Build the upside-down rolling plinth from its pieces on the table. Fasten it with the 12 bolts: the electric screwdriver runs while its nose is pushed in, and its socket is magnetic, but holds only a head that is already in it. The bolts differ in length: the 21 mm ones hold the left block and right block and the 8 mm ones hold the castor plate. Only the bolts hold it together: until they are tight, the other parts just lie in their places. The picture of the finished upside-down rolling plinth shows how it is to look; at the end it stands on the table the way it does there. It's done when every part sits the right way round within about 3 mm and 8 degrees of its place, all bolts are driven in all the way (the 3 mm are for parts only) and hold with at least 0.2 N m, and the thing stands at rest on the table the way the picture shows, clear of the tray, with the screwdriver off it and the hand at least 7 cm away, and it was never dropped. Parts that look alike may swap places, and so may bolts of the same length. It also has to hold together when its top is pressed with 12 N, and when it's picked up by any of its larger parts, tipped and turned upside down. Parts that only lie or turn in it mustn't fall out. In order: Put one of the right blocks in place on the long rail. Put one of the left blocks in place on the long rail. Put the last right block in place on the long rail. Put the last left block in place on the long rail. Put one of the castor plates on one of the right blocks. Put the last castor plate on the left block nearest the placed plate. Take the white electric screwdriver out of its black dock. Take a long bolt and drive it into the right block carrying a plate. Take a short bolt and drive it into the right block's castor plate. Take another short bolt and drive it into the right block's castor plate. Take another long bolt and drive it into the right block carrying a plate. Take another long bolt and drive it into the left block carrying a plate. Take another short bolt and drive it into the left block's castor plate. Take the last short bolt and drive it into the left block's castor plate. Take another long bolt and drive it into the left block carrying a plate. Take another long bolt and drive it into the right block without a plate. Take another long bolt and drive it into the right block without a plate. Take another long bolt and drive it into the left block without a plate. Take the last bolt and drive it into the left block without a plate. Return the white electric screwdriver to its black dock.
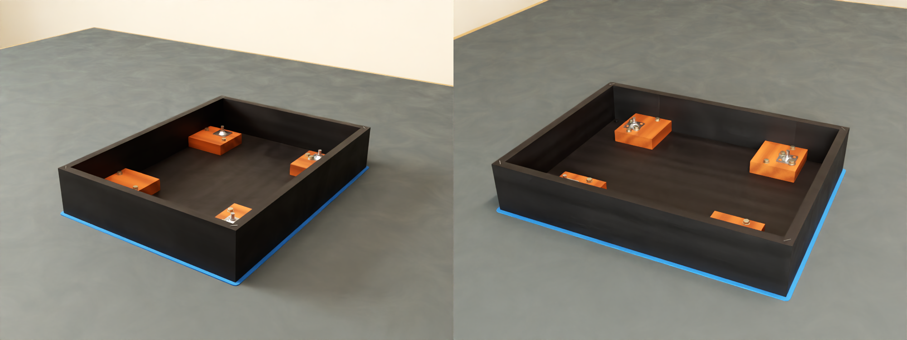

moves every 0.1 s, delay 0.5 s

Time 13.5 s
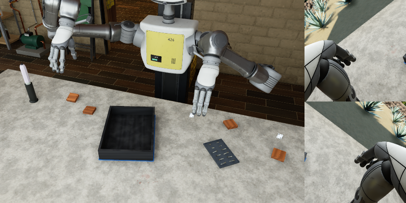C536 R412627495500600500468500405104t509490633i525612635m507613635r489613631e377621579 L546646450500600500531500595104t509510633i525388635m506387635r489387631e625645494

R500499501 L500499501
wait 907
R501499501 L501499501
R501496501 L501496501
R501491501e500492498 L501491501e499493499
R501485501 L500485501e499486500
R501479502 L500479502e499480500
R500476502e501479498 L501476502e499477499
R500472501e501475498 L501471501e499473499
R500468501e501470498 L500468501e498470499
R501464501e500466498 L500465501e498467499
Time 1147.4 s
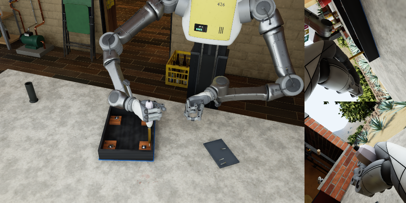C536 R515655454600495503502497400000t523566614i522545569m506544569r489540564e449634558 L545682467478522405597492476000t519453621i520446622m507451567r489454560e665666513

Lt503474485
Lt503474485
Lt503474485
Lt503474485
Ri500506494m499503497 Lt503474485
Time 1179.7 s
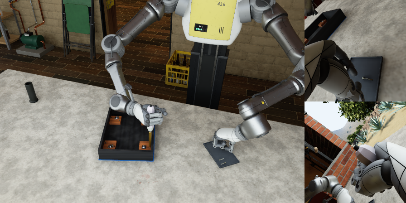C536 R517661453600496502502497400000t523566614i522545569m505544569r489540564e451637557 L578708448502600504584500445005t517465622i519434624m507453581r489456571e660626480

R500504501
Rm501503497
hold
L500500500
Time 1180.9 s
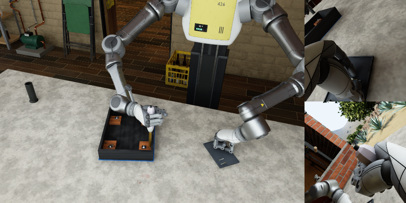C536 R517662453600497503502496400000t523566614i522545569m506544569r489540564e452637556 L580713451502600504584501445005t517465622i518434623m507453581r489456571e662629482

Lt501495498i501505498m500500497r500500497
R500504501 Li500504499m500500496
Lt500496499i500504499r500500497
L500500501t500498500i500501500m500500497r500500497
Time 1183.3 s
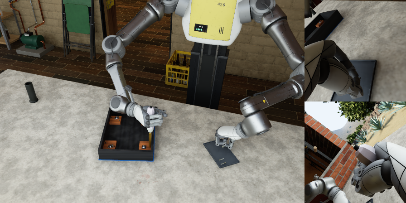C536 R517663453600497503502496400000t523566614i522545569m506543569r489540564e452638556 L580707452503600504584500445000t519455622i520442622m507452571r489455563e664636486

Lt500497499i500503499
Lt500497499
hold
hold
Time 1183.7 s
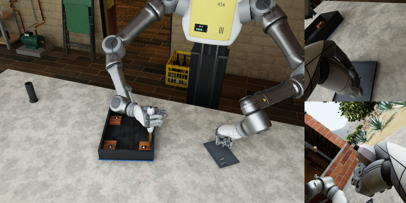C536 R517663453600497503502496400000t523566614i522545569m506543569r489540564e452638556 L580707451503600504584500445000t519455622i520442623m507452571r489455563e664636486

R500504501
Ri500506494
hold
Rm500504498
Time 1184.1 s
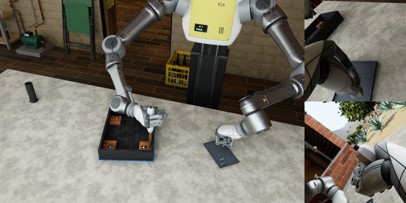C536 R517663453600497503502496400000t523566614i522545569m506543569r489540564e452638556 L580707451503600504584500445000t519455622i520443623m507452571r489455563e664636486

R500504502
hold
Rm500504497
hold
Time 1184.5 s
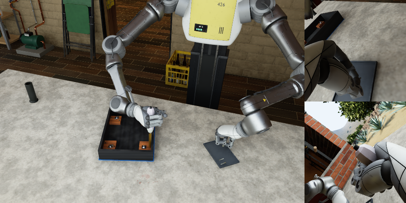C536 R517663453600497503503496400000t523566614i522544569m506543569r489540564e452638556 L580707451503600504584500445000t519455622i520443623m507452571r489455563e664635486

hold
hold
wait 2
Rm500504496
hold
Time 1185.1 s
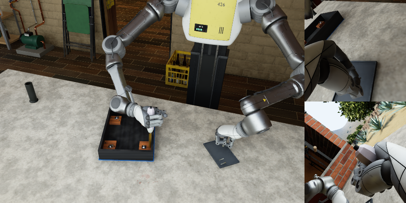C536 R517663453600497502502496400000t523566614i522545569m506544569r489540564e452638556 L580707451503600504584500445000t519455622i520443623m507452571r489455563e664636486

hold
hold
hold
Rr499507494
hold
hold
hold
hold
Rr499507493
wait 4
Rm499503496 Lt500497498
Lt500497498
hold
Ri501506493 Lt500496499
Rm500504496 Lt500496499
Lt500496499
Lt500497498
Lt500497498
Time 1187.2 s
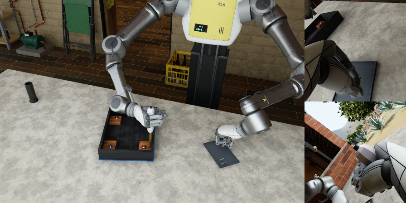C536 R517663453600497502502496400000t523566614i522545569m505543569r489540564e452638556 L580707451503600504584500445000t519455622i520443623m507452571r489455563e664636486

Lt500497498
Lt500496499
Lt500496499
Lt500496499
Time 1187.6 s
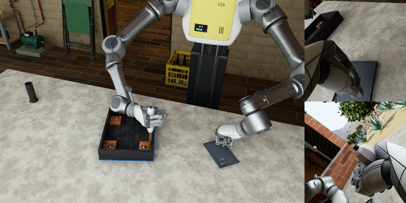C536 R517663453600497502502496400000t523566614i522544569m506543569r489540564e452638556 L580707451503600504584500445000t519455622i520443623m507452571r489455563e664636486

Lt500497498
Lt500497498
Rr500507493 Lt500497498
Lt500496499
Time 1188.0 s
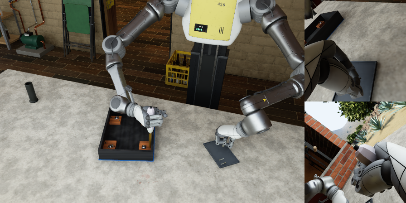C536 R517663453600497502502496400000t523566614i522544569m506543569r489540564e452638556 L580707451503600504584500445000t519455622i520443623m507452571r489455563e664636486

Lt500496499
Ri500507494 Lt500496498
Lt500497498
Lt500497498
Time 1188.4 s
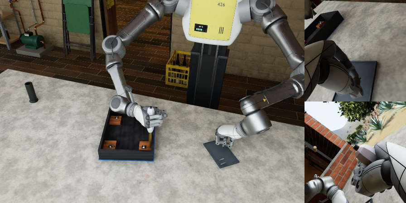C536 R517663453600497502502496400000t523566614i522544569m506543569r489540564e452638556 L580707451503600504584500445000t519455622i520443623m507452571r489455563e664636486

Rm500504496 Lt500497499
R499502501 L500496501t500496499
R498496501r499507493 L499489501t500496499
R497487502 L493482502500496500500t500497498
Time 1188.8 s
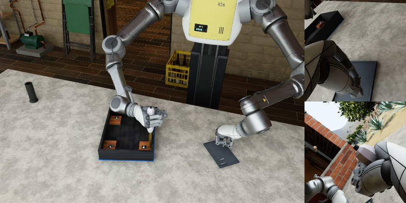C536 R517663453600497502502496400000t523566614i522545569m506543569r490540564e452638556 L580707451503600504584500445000t519455622i520443623m507452571r489455563e664636486

R497475502 L480478507500488500500t500497498
R498462502 L470478512499481500500t500497498
R500455503m501504497 L467481515496479501500t500496499
R502451503500499500500i501506494 L468485516493480503500t500496499
